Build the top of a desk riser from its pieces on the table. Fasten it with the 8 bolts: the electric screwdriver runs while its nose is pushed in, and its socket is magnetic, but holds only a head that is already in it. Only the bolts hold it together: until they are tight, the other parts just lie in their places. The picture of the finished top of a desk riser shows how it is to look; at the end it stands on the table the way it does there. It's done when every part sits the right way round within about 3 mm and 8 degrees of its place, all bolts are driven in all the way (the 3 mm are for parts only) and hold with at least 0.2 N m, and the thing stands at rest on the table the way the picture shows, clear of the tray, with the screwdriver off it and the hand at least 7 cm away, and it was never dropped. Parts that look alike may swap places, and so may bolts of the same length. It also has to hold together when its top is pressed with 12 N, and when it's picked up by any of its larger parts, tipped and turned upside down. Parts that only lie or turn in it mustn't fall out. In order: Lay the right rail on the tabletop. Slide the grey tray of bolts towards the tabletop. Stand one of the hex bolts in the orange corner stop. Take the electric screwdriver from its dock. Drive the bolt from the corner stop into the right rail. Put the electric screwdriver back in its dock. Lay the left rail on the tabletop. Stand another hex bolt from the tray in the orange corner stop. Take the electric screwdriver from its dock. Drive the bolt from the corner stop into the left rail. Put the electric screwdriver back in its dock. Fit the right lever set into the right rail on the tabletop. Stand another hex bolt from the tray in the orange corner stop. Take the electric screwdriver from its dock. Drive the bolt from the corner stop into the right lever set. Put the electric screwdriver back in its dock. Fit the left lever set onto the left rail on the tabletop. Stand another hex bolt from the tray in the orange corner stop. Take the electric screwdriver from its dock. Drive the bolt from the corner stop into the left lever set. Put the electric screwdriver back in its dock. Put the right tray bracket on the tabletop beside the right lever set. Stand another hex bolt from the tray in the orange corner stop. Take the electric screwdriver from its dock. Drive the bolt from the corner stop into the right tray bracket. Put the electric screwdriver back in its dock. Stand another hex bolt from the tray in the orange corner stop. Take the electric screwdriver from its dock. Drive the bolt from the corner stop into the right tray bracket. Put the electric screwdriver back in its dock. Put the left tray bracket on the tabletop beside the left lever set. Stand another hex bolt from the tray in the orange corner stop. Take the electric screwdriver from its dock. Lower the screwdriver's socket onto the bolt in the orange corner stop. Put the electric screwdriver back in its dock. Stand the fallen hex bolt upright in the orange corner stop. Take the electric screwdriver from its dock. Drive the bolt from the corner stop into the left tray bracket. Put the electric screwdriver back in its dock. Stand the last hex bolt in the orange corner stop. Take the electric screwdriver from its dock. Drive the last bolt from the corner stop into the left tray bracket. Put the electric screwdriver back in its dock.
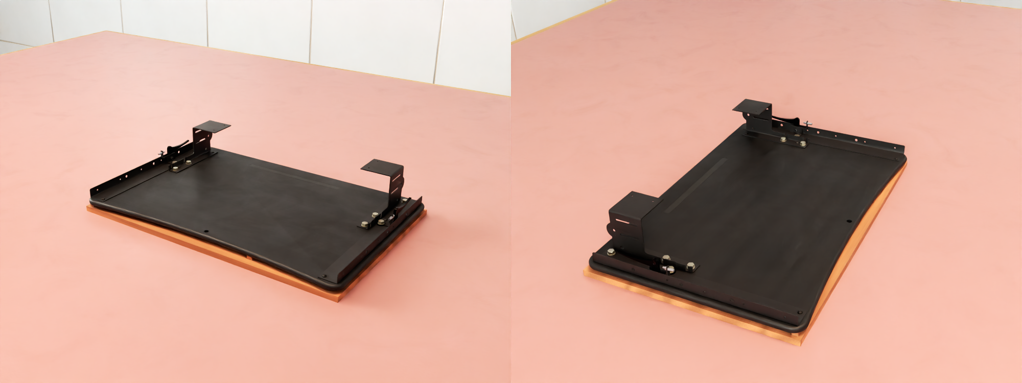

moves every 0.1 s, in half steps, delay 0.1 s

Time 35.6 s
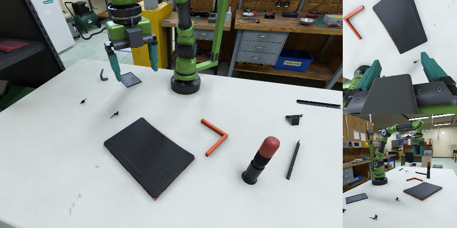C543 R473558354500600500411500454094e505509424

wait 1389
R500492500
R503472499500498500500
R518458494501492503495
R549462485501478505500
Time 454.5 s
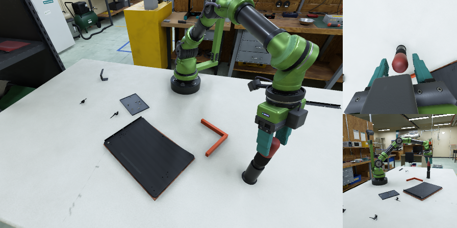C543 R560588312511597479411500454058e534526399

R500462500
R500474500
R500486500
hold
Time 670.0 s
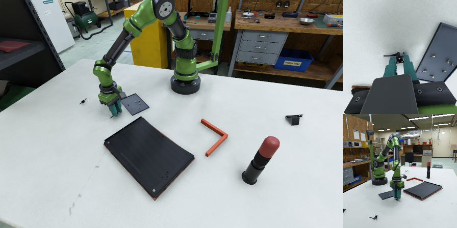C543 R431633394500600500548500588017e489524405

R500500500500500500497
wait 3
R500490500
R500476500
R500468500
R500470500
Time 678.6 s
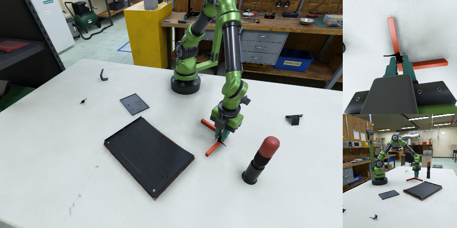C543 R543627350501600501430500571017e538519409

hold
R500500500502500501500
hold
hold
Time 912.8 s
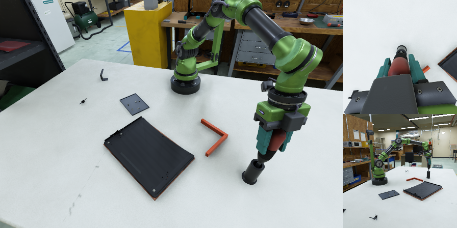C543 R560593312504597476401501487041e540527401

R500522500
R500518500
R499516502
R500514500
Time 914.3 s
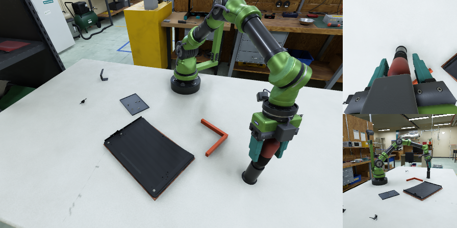C543 R560601312503597477401500487058e541528400

hold
R500492500
R500476500
R500458500
R500444500
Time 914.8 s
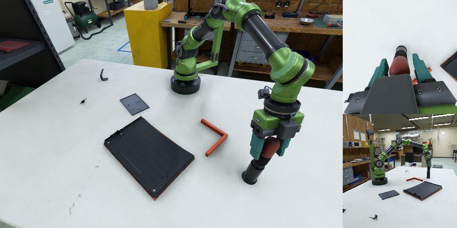C543 R560597312503597477401500487058e541528400

R500438500
R500442500
R500454500
R500466500
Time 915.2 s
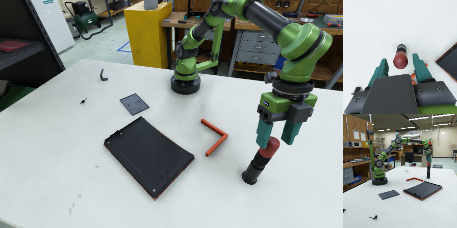C543 R560584312503597477401500487058e540526401

R500478500
hold
hold
hold
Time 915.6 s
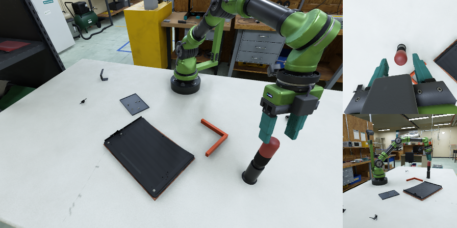C543 R560580312503597477401500487058e540526401

hold
Re491498499
hold
hold
hold
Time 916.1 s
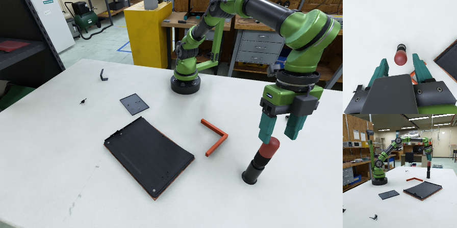C543 R560581312503597477401500487058e539526401

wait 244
R498496499
R492480505500502500500
R482466517500506500500
R461468542501512498500
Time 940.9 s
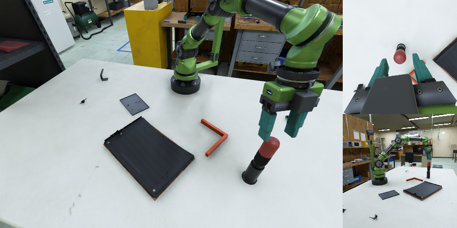C543 R558578313503597477401500488058e538526401

R439476561502518497500
R427482570503522495500
R426486572505524496500
R428486573505524496500
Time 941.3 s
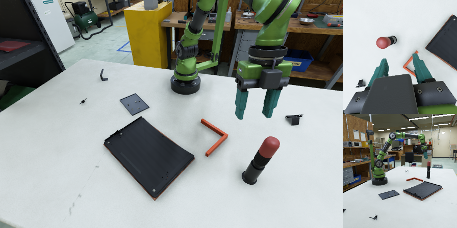C543 R545573326503597478400504502058e532514414

R428486573505522496500
R428486573505522496500
R428486573504522498500
R429486574504522498500
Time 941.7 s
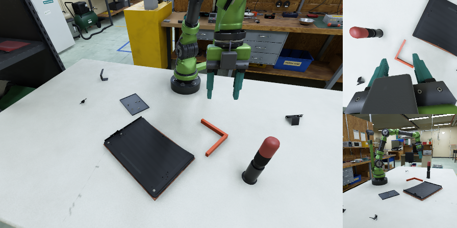C543 R529570342503598480402507519058e524507430

R431486575505522496500
R433486576505522496500
R434486574504524498500
R432486573504524498500
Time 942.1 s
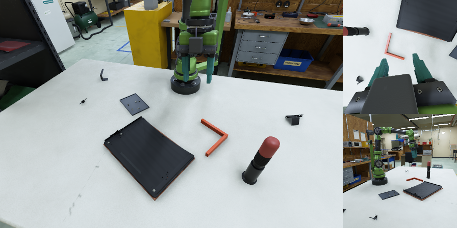C543 R514567359502598481407509535058e516503445

R429486574504522498500
R432488578507522497500
R434488577507522497500
R433490576504522498500
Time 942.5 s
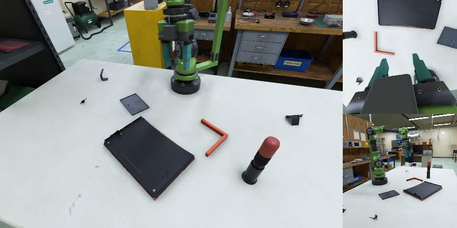C543 R500564376502599484415510551058e510504460

R431490575504522498500
R431490575504522498500
R431492575504522498503
R433492579504522498500
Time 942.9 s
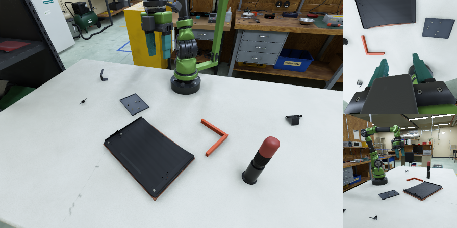C543 R485562392502599485424511565058e507507474

R434492582505520499500
R437494584505520499500
R439494585504522498494e508516537
R437498584504522498500
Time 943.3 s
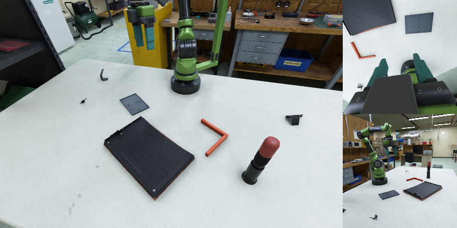C543 R471561410502599487436511576061e509510483

R434500582504522498500
R431504580505524499504
R427508575504524500500
R423512568504524500500e494494487
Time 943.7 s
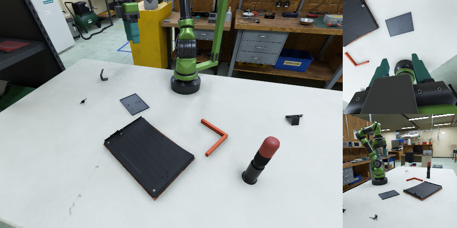C543 R456561428502599489450510586055e511512488

R419516563505526499500
R417524555504528498500
R414532541504530498497e461488460
R414542518504530500507
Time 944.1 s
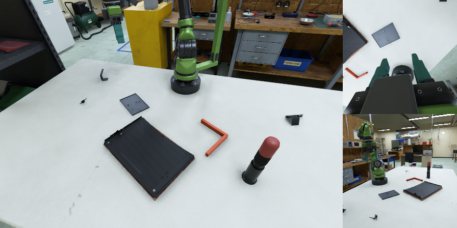C543 R439566441502600492469509595052e508510483

R416548496504528500500e427506474
R420554477503526502500
R425560466503524502497
R429564464503524502507
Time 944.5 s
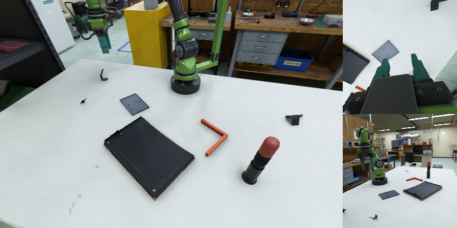C543 R421578439502600495489506599052e492511477

R431564463502524501500
R434566462502524501500
R436570463502522501500
R435572465502522501500
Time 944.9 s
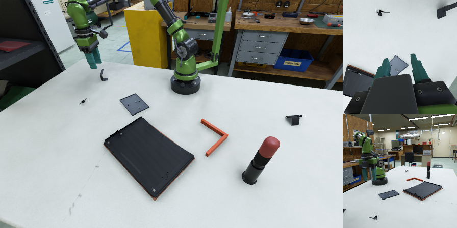C543 R406592432501600497507503600049e473520475

R435574465502522501500
R434576462503522502500
R436574463503522502500
R441570466501520503500
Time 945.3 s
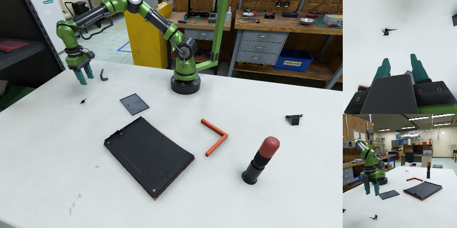C543 R392609425501600499524500597049e457533468

R448564471501518503500e453568469
R458556477502514501500
R471550482500510500500
R486540489499506502500
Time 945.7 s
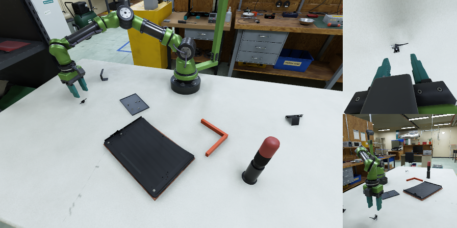C543 R382622419501600501535499594049e447547460

R496530495
R499516497
R498504499
hold
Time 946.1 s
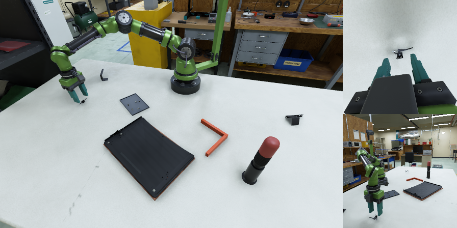C543 R381628418501600500537500593049e445551459

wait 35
R500504500500500500497
R500510500500500500496
R500514500500500500508
R500516500500500500508
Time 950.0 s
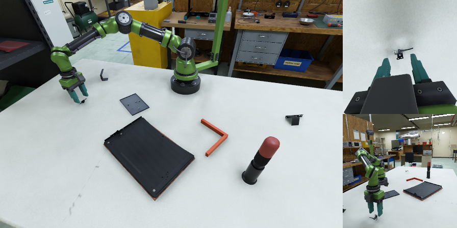C543 R381628418501600500537500593048e444552459

R500516500500500500497
R500516500
R500512500
R500506500500500500497
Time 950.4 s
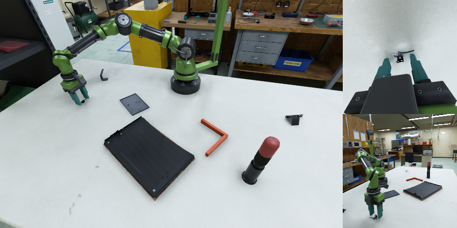C543 R381632418501600500537500593042e444554459

hold
R500500500500500500497
hold
R500500500500500500497
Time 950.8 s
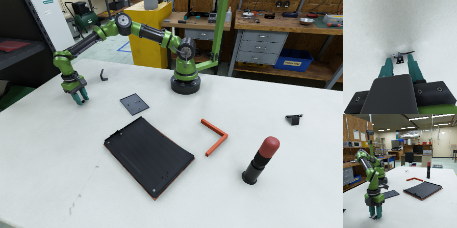C543 R381633418501600500537500593036e443554459

hold
R500500500500500500497
hold
R500500500500500500497
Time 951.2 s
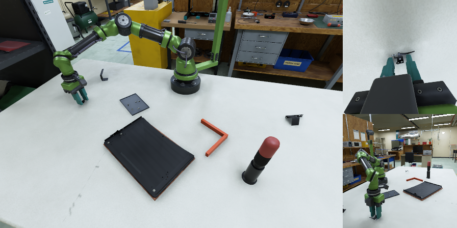C543 R381633418501600500537500593030e443554459

hold
R500500500500500500497
hold
R500500500500500500497
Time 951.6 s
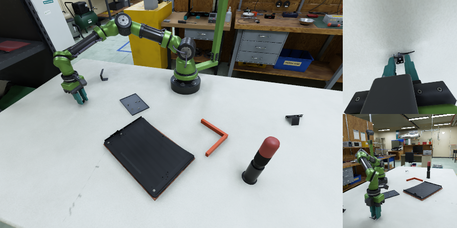C543 R381633418501600500537500593024e443554459

hold
R500500500500500500497
hold
R500500500500500500497
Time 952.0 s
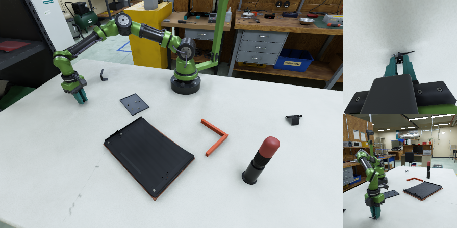C543 R381633418501600500537500593018e443554459

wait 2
R500492500
R500478500
R500468500
R500468500
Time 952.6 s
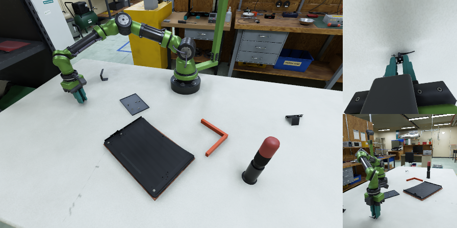C543 R381631418501600500537500593017e444553459

R500478500
R500490500
hold
hold
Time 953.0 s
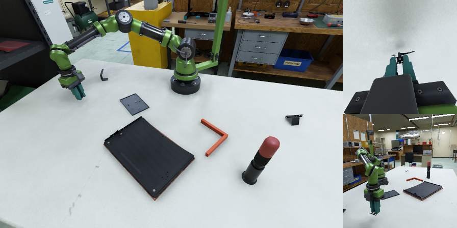C543 R381626418501600500537500593017e445551459

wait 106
R508488498
R520472498500496500500
R540456499500492500500
R563446501500490500500
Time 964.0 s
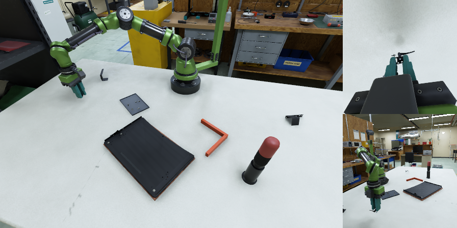C543 R384622418500600500535500594017e446548460

R575442499500486500500
R581442498500486500500
R584442497501486498500
R585442498501484498500e557446525
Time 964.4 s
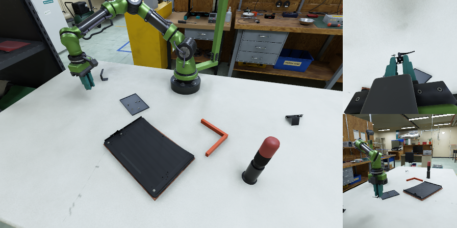C543 R401609418499600500526500597017e456534467

R585442498501484498500
R585444498499486497500
R588448497499484497500
R590450498501484498500
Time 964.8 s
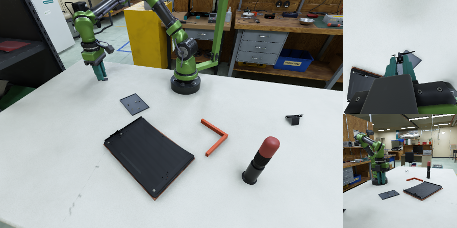C543 R419597418500600500514500599017e470522472

R594456496501484498500
R596464493501482498500e574466510
R594474484501482498500
R591482473499482497500
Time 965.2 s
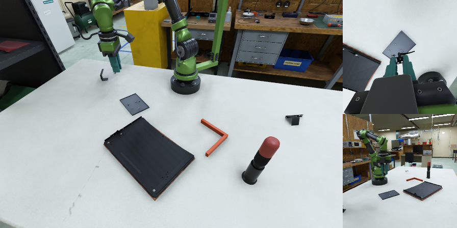C543 R440588416499600501501499600017e487512474

R592490465499482497500
R593498458501482498500e513498506
R590508452501482498500
R587512445498484499500
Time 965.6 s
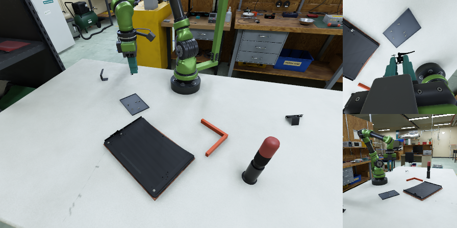C543 R460587408500600501487499599017e495510475

R583516440498484499500
R580520438501484498500
R580524438501484498500e508486444
R580526441498484499500
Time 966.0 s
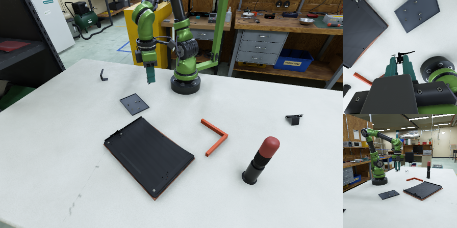C543 R478591396500600502475498597017e496507467

R582528442498484499500
R580528441498484499500
R579530440498484499500
R578532442498484499500
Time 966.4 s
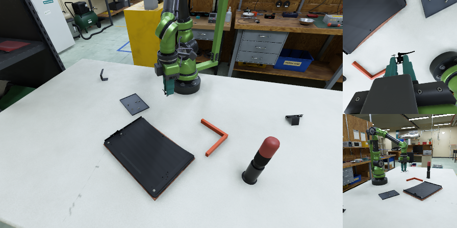C543 R496597383500600502464498593017e504504452

R578534442498484499500
R579536443498484499500
R578536442498484499500
R578536442498484499500
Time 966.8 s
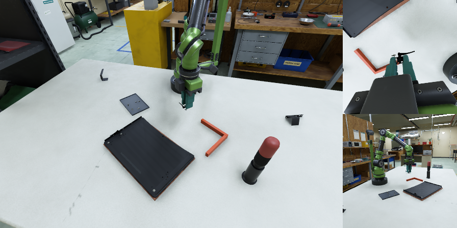C543 R513605371500600503453497588017e529506435

R578536442498484499500
R578534442498484499500
R578534442498484499500
R574534444498486499500
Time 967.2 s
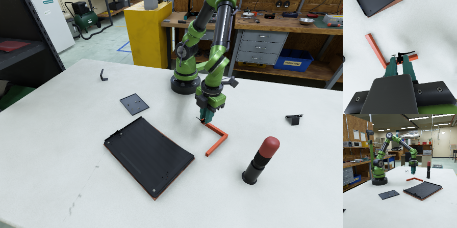C543 R530613359499600503443497582017e543513423

R564534452498488499500
R552532461498490499500
R533532473498492499500
R516532486
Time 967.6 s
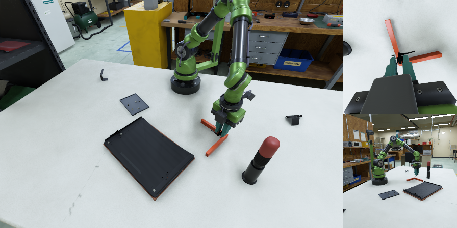C543 R543621350499600503436498577017e551522415

R505522496
R499510497
hold
hold
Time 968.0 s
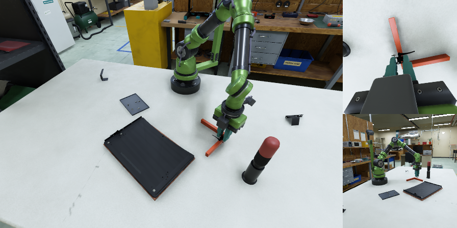C543 R544625349500600502435498576017e553525412

R500498500
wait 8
R502506501
R503514499501498498500
R501514498
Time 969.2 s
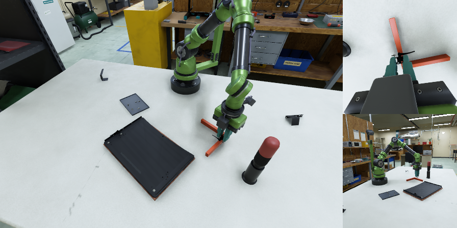C543 R544625349500600502435498576017e553525412

R500510500
hold
hold
hold
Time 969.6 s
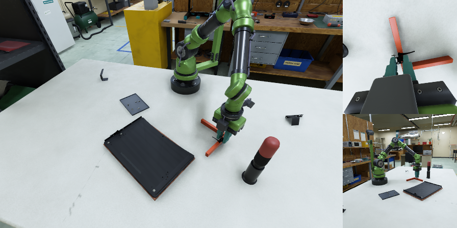C543 R544628349500600502435498576017e553526411

hold
hold
R500500500500500500512
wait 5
R500500500500500500508
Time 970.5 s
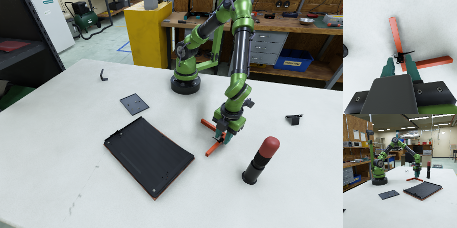C543 R544628349500600502435498576029e553526411

R500496500
R500488500500500500506
R500486500
R500486500
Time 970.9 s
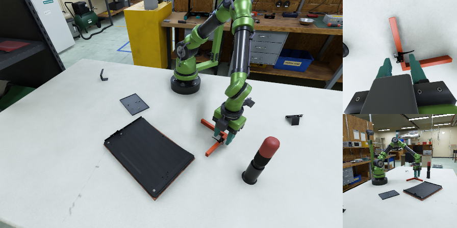C543 R544627349500600502435498576043e552525411

R501490498
hold
hold
hold
